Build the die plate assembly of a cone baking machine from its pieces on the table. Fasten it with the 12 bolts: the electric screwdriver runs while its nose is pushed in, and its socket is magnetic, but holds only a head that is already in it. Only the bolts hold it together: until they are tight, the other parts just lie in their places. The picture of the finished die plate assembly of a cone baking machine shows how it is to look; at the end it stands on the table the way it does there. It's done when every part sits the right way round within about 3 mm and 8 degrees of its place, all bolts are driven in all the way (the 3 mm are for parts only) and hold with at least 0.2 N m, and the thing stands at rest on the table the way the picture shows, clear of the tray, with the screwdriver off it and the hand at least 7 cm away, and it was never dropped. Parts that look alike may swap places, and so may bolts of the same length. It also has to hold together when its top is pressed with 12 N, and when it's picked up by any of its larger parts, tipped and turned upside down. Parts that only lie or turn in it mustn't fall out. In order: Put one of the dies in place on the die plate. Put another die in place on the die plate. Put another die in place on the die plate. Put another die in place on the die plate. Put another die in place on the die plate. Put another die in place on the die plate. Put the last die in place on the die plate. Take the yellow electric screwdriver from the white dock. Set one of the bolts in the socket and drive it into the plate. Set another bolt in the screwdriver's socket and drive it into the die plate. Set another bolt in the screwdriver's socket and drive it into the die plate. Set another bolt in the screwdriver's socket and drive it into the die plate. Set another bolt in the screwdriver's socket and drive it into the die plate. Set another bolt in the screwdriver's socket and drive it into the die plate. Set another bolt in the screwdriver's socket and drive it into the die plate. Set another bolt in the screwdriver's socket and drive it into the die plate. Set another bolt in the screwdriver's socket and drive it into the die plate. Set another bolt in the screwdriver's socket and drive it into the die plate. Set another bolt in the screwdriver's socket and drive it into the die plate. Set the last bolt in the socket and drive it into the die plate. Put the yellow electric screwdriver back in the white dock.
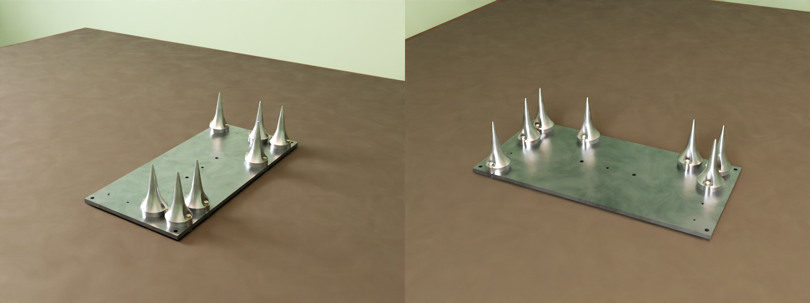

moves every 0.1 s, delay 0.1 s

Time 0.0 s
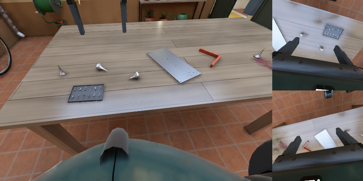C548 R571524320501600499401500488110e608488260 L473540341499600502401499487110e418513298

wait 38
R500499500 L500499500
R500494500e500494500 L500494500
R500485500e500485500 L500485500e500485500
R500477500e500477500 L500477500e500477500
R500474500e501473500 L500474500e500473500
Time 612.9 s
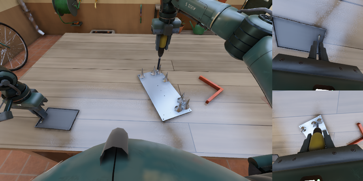C548 R526581384499600503599500512035e566535319 L398615314499600502400499508007e364544250

R500503500
R500504500
R500504500
R500505500
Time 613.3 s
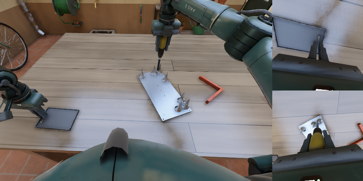C548 R526582384499600503599500512035e566536319 L398615314499600502400499508007e364544250

R500505500
R500505500
hold
hold
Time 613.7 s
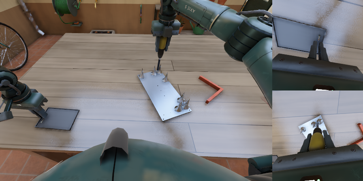C548 R526582384500600504599500512035e566536319 L398615314499600502400499508007e364544250

hold
hold
hold
hold
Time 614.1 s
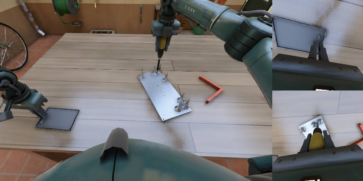C548 R526582384499600504599500512035e566536319 L398615314499600502400499508007e364544250

hold
R501505500
hold
R501506500
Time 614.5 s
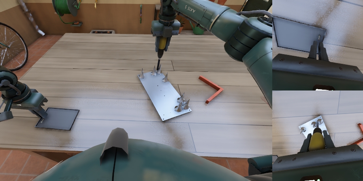C548 R526582384499600504599500512035e566536319 L398615314499600502400499508007e364544250

hold
R501505501499500499500
R501505501
hold
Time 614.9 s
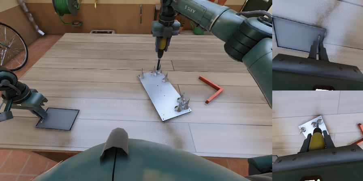C548 R526583385499600504599500512035e566536319 L398615314499600502400499508007e364544250

R500506500
R500506499
hold
R500505499
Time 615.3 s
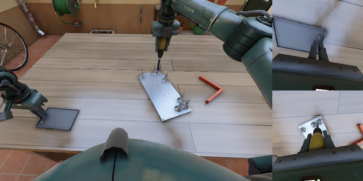C548 R526583385500600504599500512035e565536319 L398615314499600502400499508007e364544250

R500505499
R501506498
hold
R502504500
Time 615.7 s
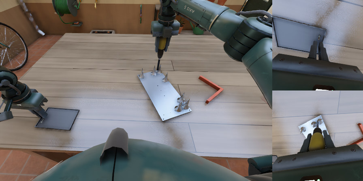C548 R526583384500600503599500512035e566537319 L398615314499600502400499508007e364544250

R502500500
R501502500
R501503500
R501504501
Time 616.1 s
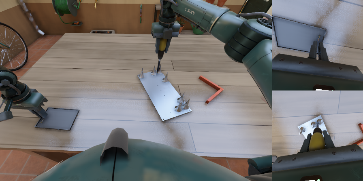C548 R527584384499600503599500512035e567537319 L398615314499600502400499508007e364544250

hold
R501504502
R501505501
hold
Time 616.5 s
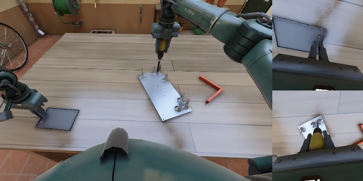C548 R527585384499600503599501512035e566537319 L398615314499600502400499508007e364544250

hold
R500504500
hold
R501505500
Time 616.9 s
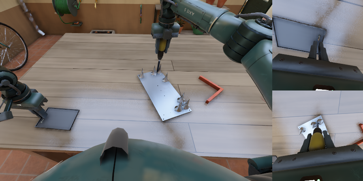C548 R526585384499600503599500512035e566538319 L398615314499600502400499508007e364544250

hold
hold
hold
hold
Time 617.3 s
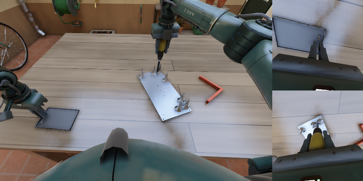C548 R526585384499600503599500512035e566538319 L398615314499600502400499508007e364544250

hold
hold
R501505501
hold
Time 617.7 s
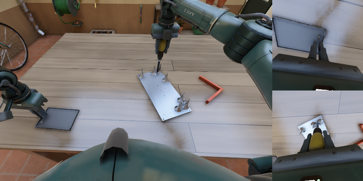C548 R526585384499600503599500512035e566538319 L398615314499600502400499508007e364544250

hold
hold
hold
hold
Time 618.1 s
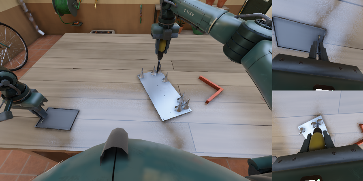C548 R526585384499600503599500512035e566538319 L398615314499600502400499508007e364544250

R501505500
L500501499
L500501498
L500502497
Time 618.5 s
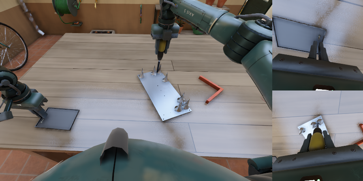C548 R526586384499600503599500512035e566538319 L398615314499600502400499508007e364544250

L501503496
R501505501 L501504495
L501504496
L500504497
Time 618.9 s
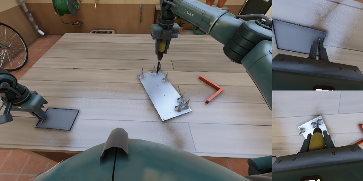C548 R526586384499600503599500512035e566538319 L399616312499600502400499508007e364544248

L500504499
L500504500
L500503500
R501505500 L500502500
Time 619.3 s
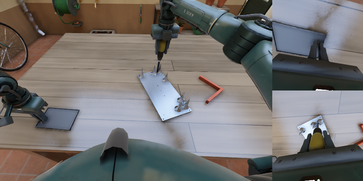C548 R526586384499600503599500512035e566538319 L399617312499600503400499508007e364544248

L500502500
hold
hold
R501505501
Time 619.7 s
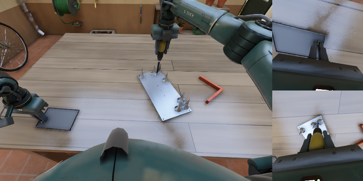C548 R526586384499600503599500512035e566538319 L399618311499600503400499508007e364544248

hold
hold
hold
L500501500499500500497
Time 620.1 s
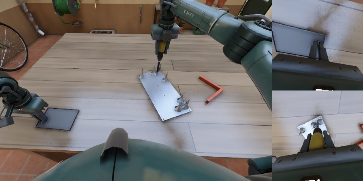C548 R526586384499600503599500512035e566538319 L399618311499600502400499508007e364544248

R501505501
hold
hold
hold
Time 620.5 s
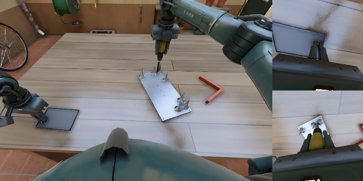C548 R526586384499600503599500512035e566538319 L399618311499600502400499508007e364544248

hold
R501505500
L500501501500500500497
R501505501
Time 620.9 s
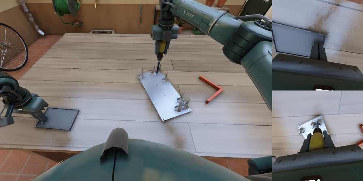C548 R526587384499600503599500512035e566538319 L399618311500600502400499508002e364544248

hold
hold
hold
hold
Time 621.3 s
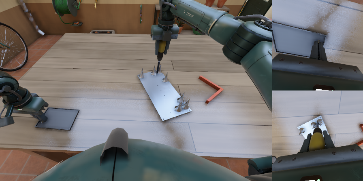C548 R526587384499600503599500512035e566538319 L399618311500600502400499508002e364545248

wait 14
R501504501 L500500500
R501501501 L501498500
R502496501 L503494500500498499500
R501488501 L509489502500493497500
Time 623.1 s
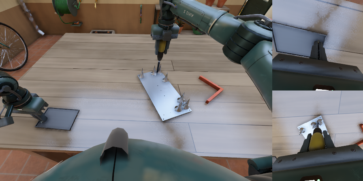C548 R526586384499600503599500512035e566538319 L399617311500600502400499508002e364544248

R501479501 L517487503500488494500
R500467500501500500500 L527485504500481491500
R498464498 L534484505499475489500
R494467492500500503500 L540484507498471487500
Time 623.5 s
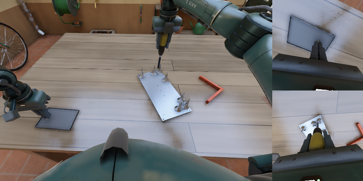C548 R527577384499600503599501512035e565534319 L407612312509600503401509486002e364544249

R489472485499500505500 L544484508496469485500
R484480476498500508500 L545484508494468484500e504498512
R479486468498500511500 L544485508493468484500
R475490460498500513500 L544485508491468484500
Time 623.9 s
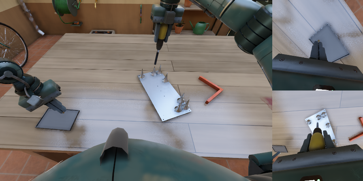C548 R520567375488599502599511512035e572532317 L428606316530595505425527439002e366545255

R473492455497500514500 L543485507489469484500
R472492453497500515500 L542484507488470484500
R473493453497500515500 L542484507487471484500e505501513
R473493454497499515500 L542484507485472483500
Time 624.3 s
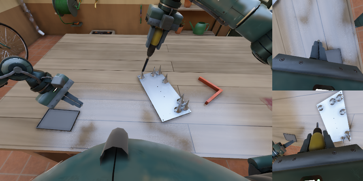C548 R510564358471596499595529511035e581536315 L444601318546588506460527413002e368546259

R471492455497499515500 L541482507484473483500
R470492455497500515500 L539481507484476484500
R472494456497500515500e513510494 L536482506485480487500
R476495461498500513500 L530484505488485490500e508498514
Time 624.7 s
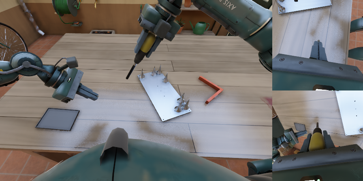C548 R498560340452588496587548510035e587541312 L461592321563577507499510400002e371546265

R480494468498500511500e507508496 L523486504492490493500
R485494476498500509500 L514489503496495496500
R490499484498499506500 L507495502498498498500
R495498492
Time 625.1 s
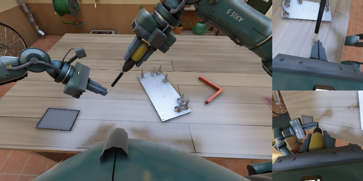C548 R490558328440580494579560509035e591544310 L469587322568572508512499401002e373546270

hold
R500499500 L500499499
hold
hold
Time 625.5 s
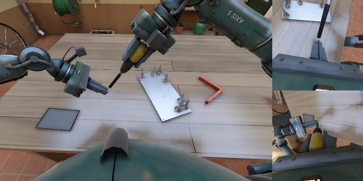C548 R489557326439579494578562509035e591545310 L470586322569572508512498401002e374546270

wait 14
L500500501
L501499501
L502498502
L502496502
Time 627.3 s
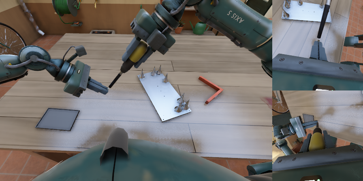C548 R489557326439579494578562509035e591545310 L470586323569572508512499401002e374546271

L502496502
L503496501
L504496501
L504495501
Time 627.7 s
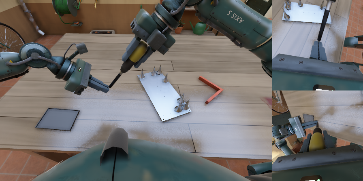C548 R489557326439579494578561509035e591545310 L471585323569572507512498401002e374545271

L504493501500500500500
L505493500
L506493500
L506493500
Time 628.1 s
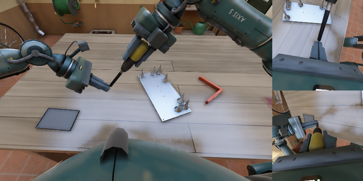C548 R490557327439579494578562510035e591544310 L472583324568573507513498401001e375544273

hold
L503495500
L503496500
L502498500
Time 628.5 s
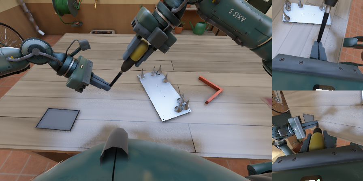C548 R490556327439579494578562510035e591544310 L472582324568573507513498401002e376544273

L501499500
L500499500
L500499500
L501499500
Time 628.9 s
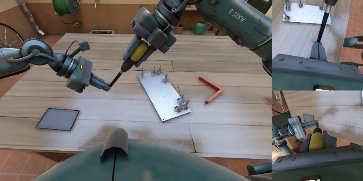C548 R490557327439579494578562510035e591544310 L472583324568573507513498401002e375544273

L501499500
L500500499
L500500499
L500500500
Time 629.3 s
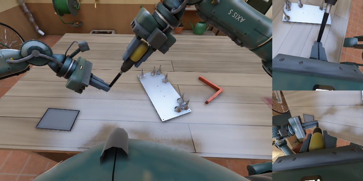C548 R489557326439579494578562510035e591544310 L472583324568573507513498401002e375545273

L500500500
hold
hold
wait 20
L501500500500500500514
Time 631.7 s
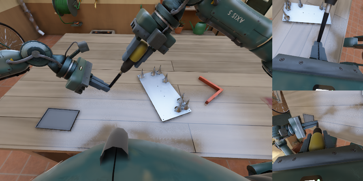C548 R489557326439579494578562509035e591545310 L472584323568573507512498401002e375545272

L501500500500500500507
hold
hold
hold
R502497500 L498500500
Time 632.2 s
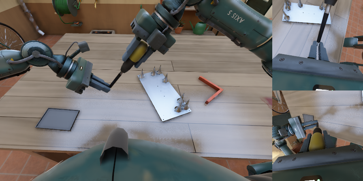C548 R489557326439579494578561509035e591544310 L472584323568573507512498401007e375545273

R505494502500500500500 L495501500501500500540
R511492509501500498500 L490501498501500502540e495495493
R517492517501500495500 L486500497502501504540
R523495526501501492500 L481499497505503506540
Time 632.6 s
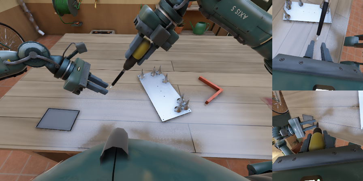C548 R494556330442581494580559510035e592543310 L468584323566574508512501401030e374544270

R527498534502501489500 L477498496506505509540
R529501540502500488500 L474496496507506511540
R529503543502500487500 L473495496508507513540
R529504545502500486500 L471495496508507514540
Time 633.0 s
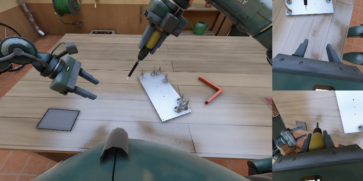C548 R504556343454589496588546511035e590539311 L459583322557581511505510401062e371542267

R528502545503500485500 L471495495508507514540
R528502545503500485500 L472496495507508514534
R529503545503501486500 L472496495507508514500
R530504546503501486500 L472495496507508514500
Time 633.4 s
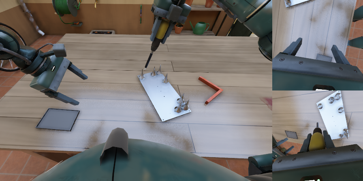C548 R516558362473596498596527512035e583533314 L447581320542590515490521403098e369539262

R529504545503500486500 L472494496506508514500
R526506541503500487500 L472494496505509514500
R524510536503500488500 L471494496505509515500
R518515527502500491500 L472493496505508515500e497492491
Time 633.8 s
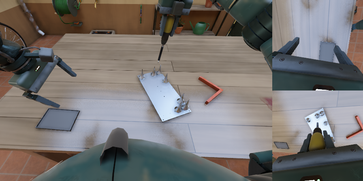C548 R529562381494600501599506512035e568527317 L434578318523595520471526408109e367536256

R512520518501500494500 L472493496504508515500
R506526510501500496500 L472493495504509515500
R502529504501500498500 L472494495503509514500
R501526501 L476494496503507513500
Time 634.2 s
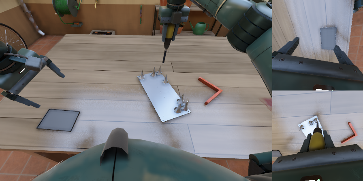C548 R533572386500600502599500512035e564530319 L423577316507597524457525413109e365535253

R500521500 L481495496502506511500
R500516500 L486496497501505508500
R500510501 L490497499500503505500
hold
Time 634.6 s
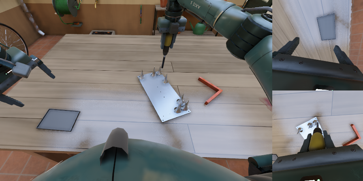C548 R533580387500600503599500512035e566535319 L416575315496596526446520418109e365534250

L499500500500500501500
hold
hold
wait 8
R500500500
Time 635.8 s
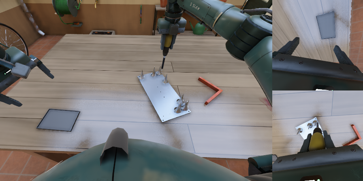C548 R533581387500600503599500512035e566535319 L415575315494596526446519418109e365534250

hold
R500501499
R500502499
R500503499
